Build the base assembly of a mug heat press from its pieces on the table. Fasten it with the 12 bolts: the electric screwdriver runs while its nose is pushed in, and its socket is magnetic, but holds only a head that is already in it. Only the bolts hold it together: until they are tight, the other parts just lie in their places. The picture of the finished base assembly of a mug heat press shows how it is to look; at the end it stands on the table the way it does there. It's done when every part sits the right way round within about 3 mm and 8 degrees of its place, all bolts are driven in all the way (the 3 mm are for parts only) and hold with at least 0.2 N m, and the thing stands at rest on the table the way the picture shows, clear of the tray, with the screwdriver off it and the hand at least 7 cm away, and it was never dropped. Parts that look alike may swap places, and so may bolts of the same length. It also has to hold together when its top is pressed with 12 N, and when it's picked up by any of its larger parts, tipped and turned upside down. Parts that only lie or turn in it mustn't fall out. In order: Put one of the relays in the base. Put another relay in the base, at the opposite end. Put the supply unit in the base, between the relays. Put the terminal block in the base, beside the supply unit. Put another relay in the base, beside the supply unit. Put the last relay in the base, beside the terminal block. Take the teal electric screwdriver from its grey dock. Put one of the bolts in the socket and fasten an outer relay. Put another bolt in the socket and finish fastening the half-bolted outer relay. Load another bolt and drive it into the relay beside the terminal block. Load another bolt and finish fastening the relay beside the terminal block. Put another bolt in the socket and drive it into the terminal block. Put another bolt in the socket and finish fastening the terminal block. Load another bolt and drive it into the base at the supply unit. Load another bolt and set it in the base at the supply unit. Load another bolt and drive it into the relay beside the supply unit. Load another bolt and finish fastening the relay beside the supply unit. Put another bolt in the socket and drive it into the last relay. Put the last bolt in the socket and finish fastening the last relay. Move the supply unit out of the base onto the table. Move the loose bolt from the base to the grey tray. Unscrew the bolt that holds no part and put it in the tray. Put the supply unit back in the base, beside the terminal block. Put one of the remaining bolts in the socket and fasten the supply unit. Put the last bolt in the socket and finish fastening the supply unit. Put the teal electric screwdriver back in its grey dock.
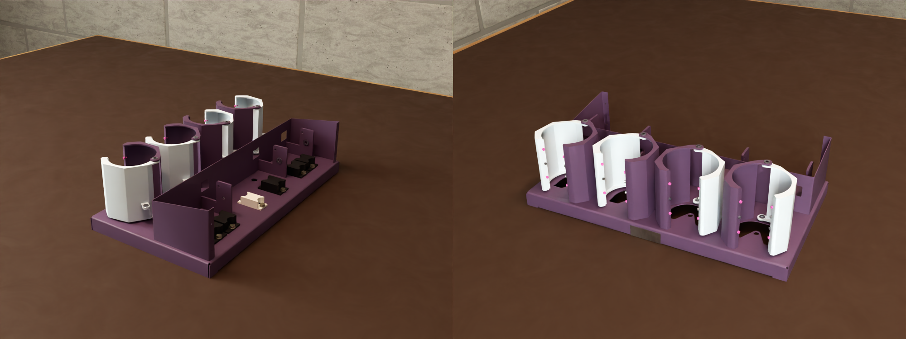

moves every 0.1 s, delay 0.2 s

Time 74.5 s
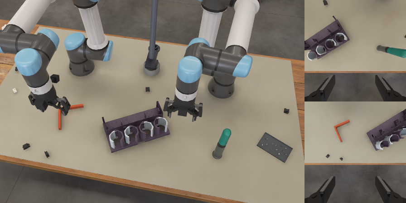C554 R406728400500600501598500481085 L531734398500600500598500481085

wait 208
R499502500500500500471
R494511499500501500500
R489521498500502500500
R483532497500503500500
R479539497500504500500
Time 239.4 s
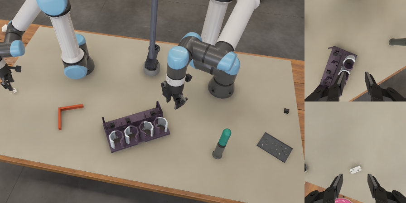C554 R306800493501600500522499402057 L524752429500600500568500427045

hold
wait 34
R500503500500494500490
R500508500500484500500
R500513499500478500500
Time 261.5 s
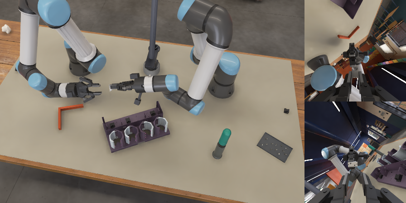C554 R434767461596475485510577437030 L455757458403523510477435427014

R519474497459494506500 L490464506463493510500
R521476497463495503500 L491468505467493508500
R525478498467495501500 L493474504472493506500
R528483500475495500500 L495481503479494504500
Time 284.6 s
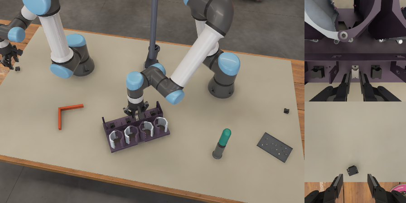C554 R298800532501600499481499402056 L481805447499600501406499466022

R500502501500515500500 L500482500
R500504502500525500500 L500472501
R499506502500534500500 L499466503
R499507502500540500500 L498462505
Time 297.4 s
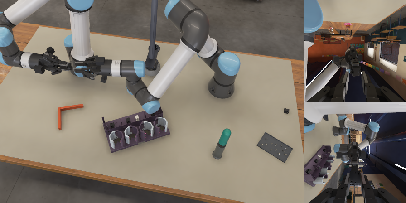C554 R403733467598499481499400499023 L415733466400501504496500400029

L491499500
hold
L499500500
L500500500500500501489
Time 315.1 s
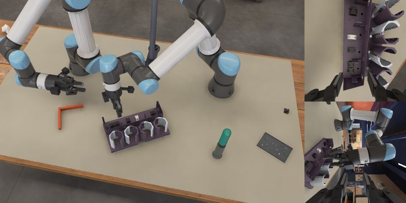C554 R421749448598499481499400500036 L461781438505598481541481411057

L550499482500479504500
L551500481501479503500
L551500481501479503500
L552499482500479503500
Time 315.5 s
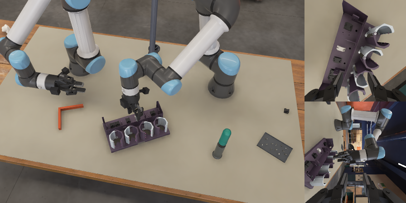C554 R421749448598499481499400500036 L482780430504599484568485428056

L552499483500479503500
L552500483501479503500
L552501485501480502500
L552500487500480502500
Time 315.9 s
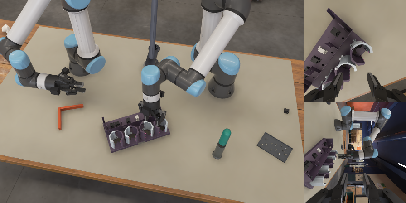C554 R421749448598499481499400500036 L505780422503599486588490453056

L552500490500480502500
L553500492501480502500
L553501494501480501500
L554502497501481501500
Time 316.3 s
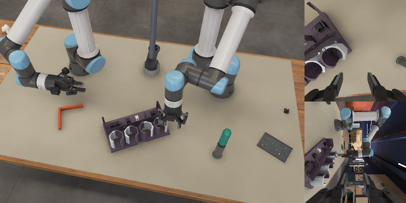C554 R421749448598499481499400500036 L528780417502599488598495481056

L554503500501482501500
L554502502501482501500
L553502505501483501500
L554502508500483500500
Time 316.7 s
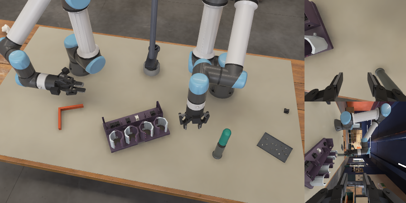C554 R421749448598499481499400500036 L551781416502600490600499509056

L553502510501484500500
L552502513501485500500
L553502515501485500500
L551502517501486500500
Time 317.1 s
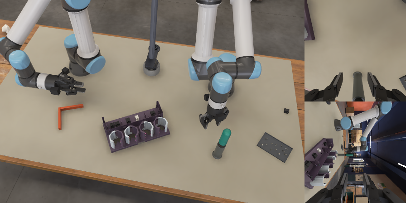C554 R421749448598499481499400500036 L574782420501600492594501533056

L551503518501486500500
L551503518501486500500
L551503519502486500500
L550503519502486500500
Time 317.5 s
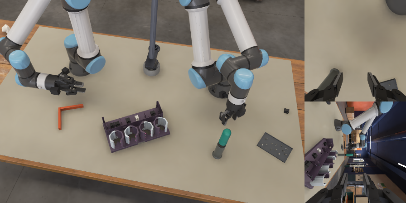C554 R421748448598499481499400500036 L597783427501600493585503553056

L552503520502486500500
L552503520502487500500
L551503520502487500500
L552503520501486499500
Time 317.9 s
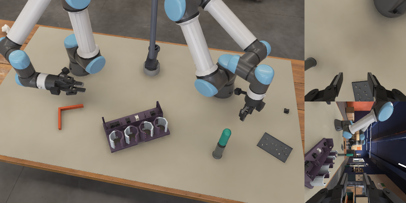C554 R421748448598499481499400500036 L619785436501600495572503569056

L552502519501486499500
L551502520502487500500
L551503520502487500500
L551504520502486499500
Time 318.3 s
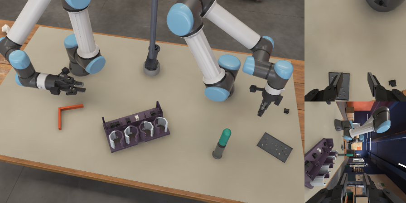C554 R421749448598499481499400500036 L641786444500600496556503583056

L552504519502486499500
L551503519501486500500
L551504519501487500500
L549507518501487499500
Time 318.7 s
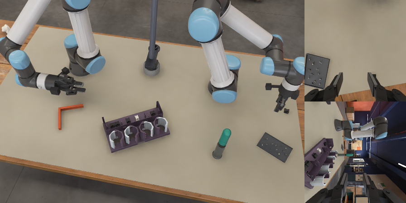C554 R421749448598499481499400500036 L663788452500600498538502592056

L542513515502489499500
L529521510501493499500
L517526506501496499500
L507521503
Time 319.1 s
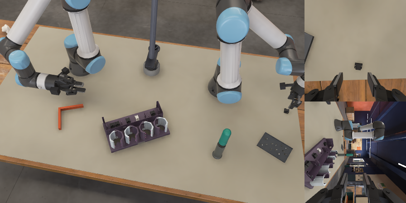C554 R421749448598499481499400500036 L682792460499600500521500598056

L502514501
L501507500
L500503499
hold
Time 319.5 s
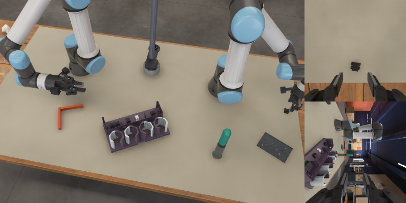C554 R421749448598499481499400500036 L684800461500600500519500598056

hold
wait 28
L500500500500500500476
L500506501500505500500
L500513501500511500500
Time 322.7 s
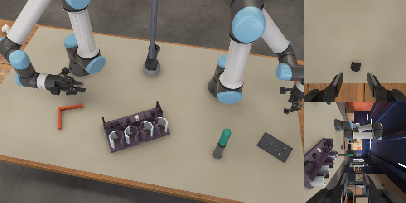C554 R421749448598499481499400500036 L684800461500600500519500598056

L500516501500511500500
L500515500500509500500
L500513500
L499510500500502499500
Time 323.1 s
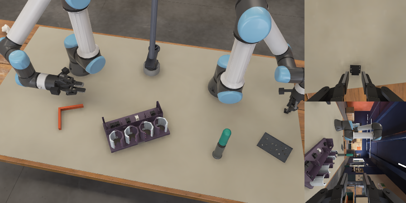C554 R421749448598499481499400500036 L684805461500600500532500595032

L499506501
L500503500
L500501500
L500500500
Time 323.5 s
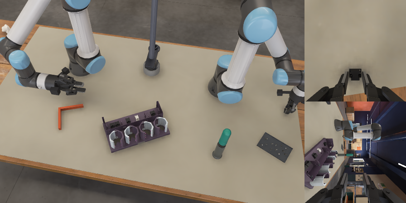C554 R421749448598499481499400500036 L684809461501600500535499593032

L500500500499500500486
hold
hold
hold
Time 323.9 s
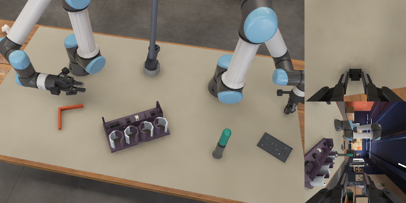C554 R421749448598499481499400500036 L684809461501600500535500593024

L500500500501500500490
L500500500501500500490
L500500500500500500490
hold
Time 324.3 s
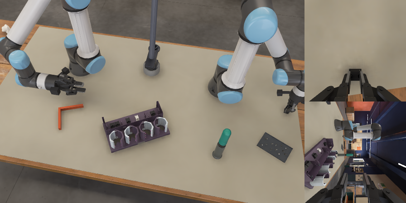C554 R421749448598499481499400500036 L684809461501600500535499593019

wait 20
L500496500
L500486500
L501478500
L501474500
L500475500
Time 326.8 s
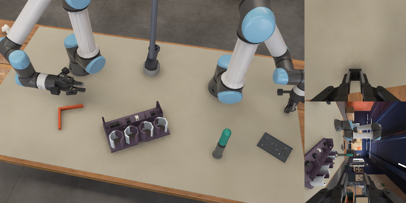C554 R421748448598499481499400500036 L684807461501600500535500593019

L500481500
L501489500
L500496500
hold
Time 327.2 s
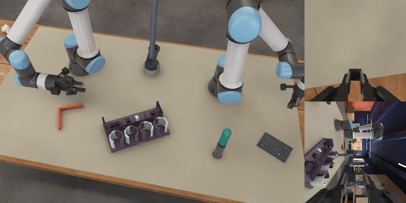C554 R421749448598499481499400500036 L684797461501600500535500594019

hold
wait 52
L498500499
L490499495500503500500
L478497489500508500500
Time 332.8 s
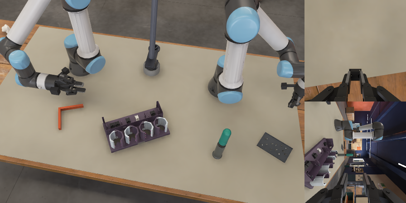C554 R421749448598499481499400500036 L684796461501600500535500593019

L465495483500512500500
L456494479499515500500
L451494476499516501500
L450494476500517501500
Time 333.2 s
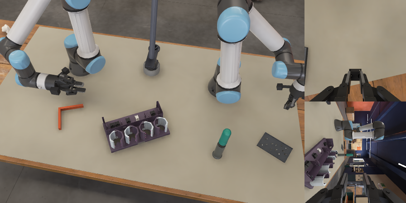C554 R421748448598499481499400500036 L675794456501600500545500589019

L451493476500517501500
L450493476499517501500
L451493476499517501500
L451494477499517501500
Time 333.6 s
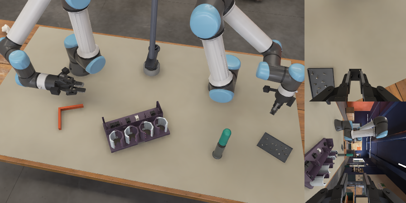C554 R421749448598499481499400500036 L654792446502600500566499575019

L450494476499517501500
L450495476499516501500
L450495476499517501500
L450495476499517501500
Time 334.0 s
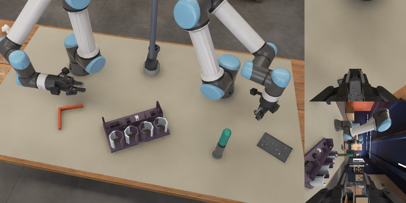C554 R421749448598499481499400500036 L632789436502600498583500556019

L450495477499517501500
L448495479499518501500
L446496483499519501500
L446496486499519500500
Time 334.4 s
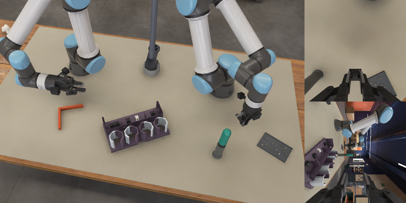C554 R421749448598499481499400500036 L611787426502600498594499534019

L446496491499520500500
L445495494499520501500
L444495498499520501500
L445495502499521501500
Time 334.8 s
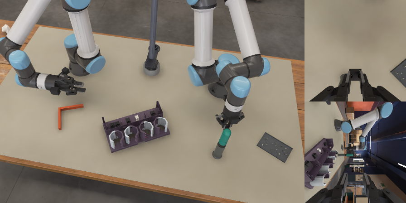C554 R421749448598499481499400500036 L587785420502600497600498506019

L446496508500521501500
L446497511500521500500
L447497515499521500500
L446496518499521500500
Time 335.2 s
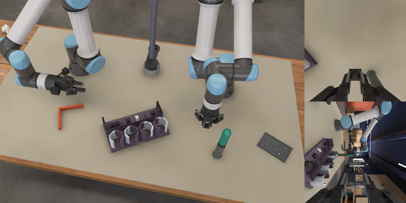C554 R421749448598499481499400500036 L563783421502600495597497475019

L449496521500520500500
L450498524501520500500
L450498525500520500500
L450498525500520500500
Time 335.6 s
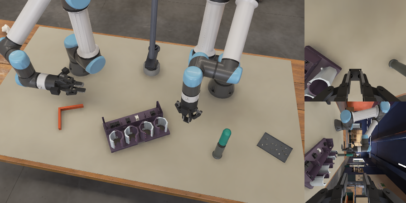C554 R421749448598499481499400500036 L540781429502600494584495447019

L450498526501520500500
L450499526501520500500
L451499526500520500500
L453500526500520500500
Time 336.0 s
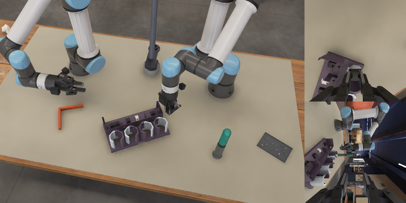C554 R421748448598499481499400500036 L519780440502600493565493424019

L460508521500517500500
L469518515501513500500
L483528506501508501500
L495534499
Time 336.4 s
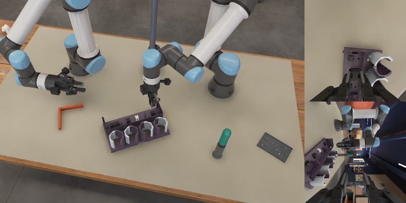C554 R421748448598499481499400500036 L500781451502600492541492409019

L501533496
L502528496
L501522498
L500516499
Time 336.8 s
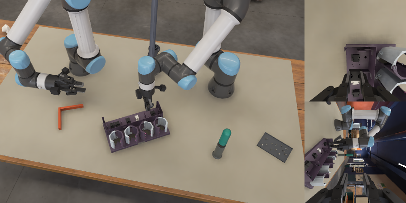C554 R421748448598499481499400500036 L495794452501600493534493406019

L500508499
hold
L500500500
hold
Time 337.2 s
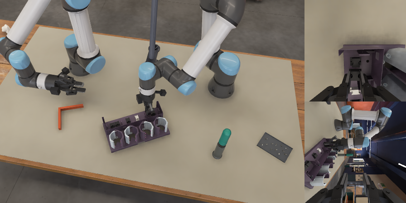C554 R421749448598499481499400500036 L496801452501600493534493406019

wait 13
L500501499
L500504499501500499500
L500505499
L500505499
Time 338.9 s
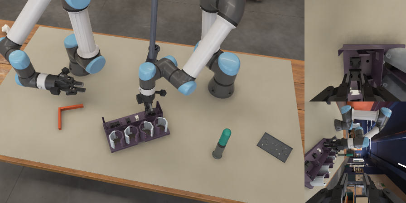C554 R421749448598499481499400500036 L496801452500600492534493406019

L500505499
L500504500
L500503500
L500502500
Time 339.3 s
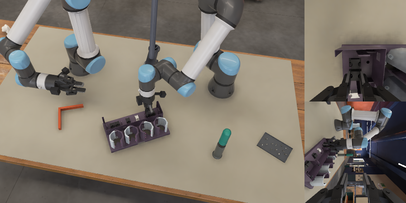C554 R421749448598499481499400500036 L496804451501600493534493406019

L500502500
L500503500
hold
L500502500
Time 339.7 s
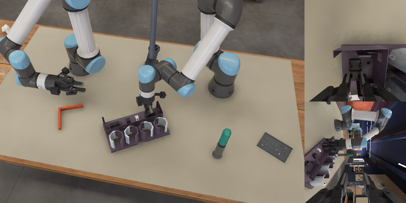C554 R421749448598499481499400500036 L496805451501600493534493406019

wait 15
L500502500500500500508
L500502500499500500500
L500502500497500499500
L500502500495500498500
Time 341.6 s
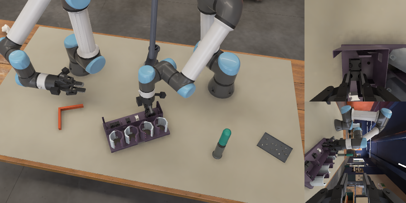C554 R421749448598499481499400500036 L496805451501600494534493406020

L500503501494500497500
L500503501494500497500
L500502500494500498500
L500502500496500499500
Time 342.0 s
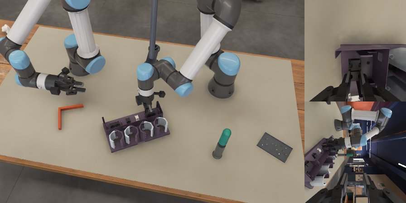C554 R421748448598499481499400500036 L496805451504599486534486407020

L501502500498500499515
L501503500499500500506
L501503500500500500500
L501502499
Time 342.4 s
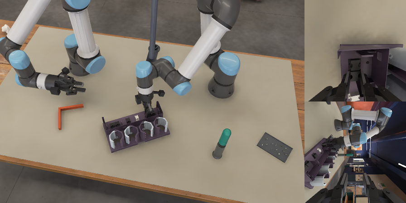C554 R421749448598499481499400500036 L496805451506598481534480408033

hold
hold
hold
hold
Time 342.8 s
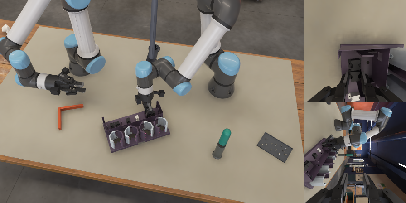C554 R421748448598499481499400500036 L495805451506598482534481408027

hold
hold
hold
hold
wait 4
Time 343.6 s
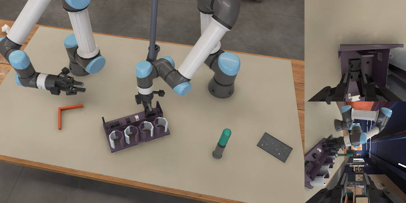C554 R421748448598499481499400500036 L495805451506598482534481408027

hold
hold
hold
hold
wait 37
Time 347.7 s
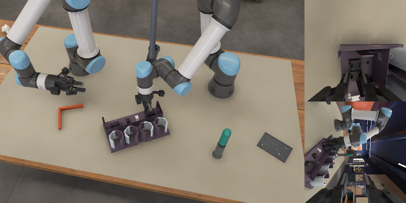C554 R421748448598499481499400500036 L495805451506598482534481408027

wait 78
L501500500
L500491502
L499480504
L498469504
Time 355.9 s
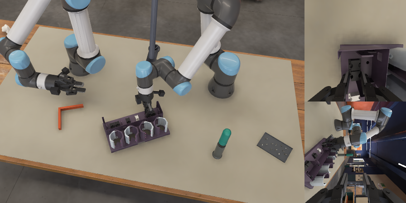C554 R421749448598499481499400500036 L496805451506598482534481408026

R502499500499500501525 L499463502501499500534
R512496498497500505500 L503457497504497500500
R524493497494500510500 L510457490508494501500
R537491495490499516500 L521471477515489502500
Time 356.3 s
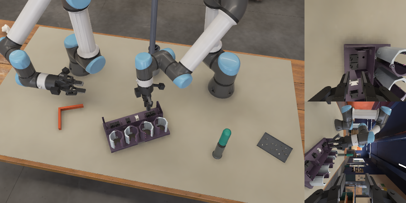C554 R422748448598500481501400501060 L495791453506598482535482408034

R546490494488498520500 L531488466521484501500
R551488494487497521500 L535497460524482500500
R551487494487497521500 L535498459524482499500
R551486494487496521500 L536499459524482498500
